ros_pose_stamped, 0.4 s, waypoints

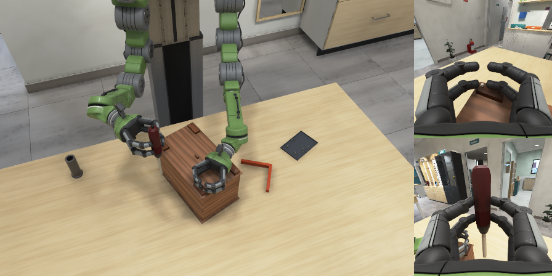R 679 -277 1196, 87 50 7, 50 -87 -3, 23, tips 18 -20 145, 18 19 145, -18 19 145, -18 -20 145. L 739 -153 981, 63 -77 -11, -77 -64 -1, 12, tips 18 14 131, 18 -14 130, -18 -14 131, -18 14 131. Base. Camera 1341 -361 1988, -61 23 -76, 34 94 0
right_pose: {position: {x: 0.6787, y: -0.2765, z: 1.1965}, orientation: {x: -0.662, y: -0.166, z: -0.704, w: 0.199}}
right_gripper: {position: 0.0226}
right_thumb: {thumb_x: 0.0183, thumb_y: -0.0201, thumb_z: 0.1451}
right_index: {index_x: 0.0184, index_y: 0.0185, index_z: 0.1453}
right_middle: {middle_x: -0.0184, middle_y: 0.0190, middle_z: 0.1454}
right_ring: {ring_x: -0.0184, ring_y: -0.0197, ring_z: 0.1452}
left_pose: {position: {x: 0.7393, y: -0.1534, z: 0.9815}, orientation: {x: 0.673, y: -0.321, z: 0.604, w: 0.281}}
left_gripper: {position: 0.0118}
left_thumb: {thumb_x: 0.0184, thumb_y: 0.0141, thumb_z: 0.1308}
left_index: {index_x: 0.0184, index_y: -0.0138, index_z: 0.1304}
left_middle: {middle_x: -0.0184, middle_y: -0.0136, middle_z: 0.1306}
left_ring: {ring_x: -0.0184, ring_y: 0.0140, ring_z: 0.1305}
base: {forward: 0.0000, left: 0.0000, turn_left: 0.000}

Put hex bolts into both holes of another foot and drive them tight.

right_pose: {position: {x: 0.6787, y: -0.2766, z: 1.1970}, orientation: {x: -0.662, y: -0.166, z: -0.704, w: 0.198}}
right_gripper: {position: 0.0077}
right_thumb: {thumb_x: 0.0183, thumb_y: 0.0028, thumb_z: 0.1342}
right_index: {index_x: 0.0184, index_y: -0.0155, index_z: 0.1273}
right_middle: {middle_x: -0.0184, middle_y: -0.0154, middle_z: 0.1270}
right_ring: {ring_x: -0.0184, ring_y: 0.0141, ring_z: 0.1285}
left_pose: {position: {x: 0.7398, y: -0.1532, z: 0.9823}, orientation: {x: 0.673, y: -0.321, z: 0.605, w: 0.281}}
left_thumb: {thumb_x: 0.0184, thumb_y: 0.0140, thumb_z: 0.1308}
left_index: {index_x: 0.0184, index_y: -0.0139, index_z: 0.1304}
left_middle: {middle_x: -0.0184, middle_y: -0.0138, middle_z: 0.1306}
left_ring: {ring_x: -0.0184, ring_y: 0.0135, ring_z: 0.1308}
base: {forward: 0.0001, left: 0.0000, turn_left: 0.000}
